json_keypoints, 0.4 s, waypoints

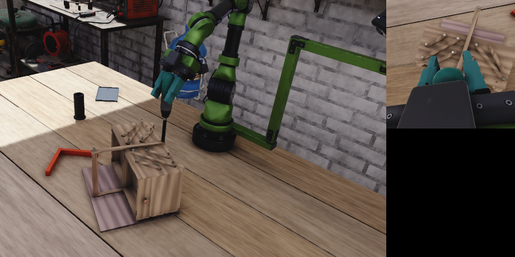R 371 49 314, 62 1 -79, 1 -100 0, 37. Camera 1016 626 708, -71 -51 -49, -63 77 12
{"arm": {"points": [297.3, 47.9, 408.1, 370.9, 77.1, 313.5, 371.6, 20.0, 313.7]}}

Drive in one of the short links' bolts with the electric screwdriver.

{"arm": {"points": [297.4, 47.6, 402.2, 371.0, 72.2, 307.7, 371.5, 25.1, 307.6]}}
